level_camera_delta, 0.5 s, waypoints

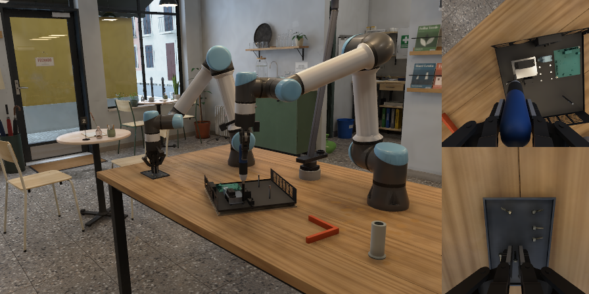R -358 539 1902, 0 100 0, -81 0 -58, 8. L 77 345 1405, -4 100 0, -3 0 100, 32. Camera 567, -1 22 97, 100 3 0

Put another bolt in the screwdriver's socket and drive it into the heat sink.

R500502500500500500495 L490460520500500500468
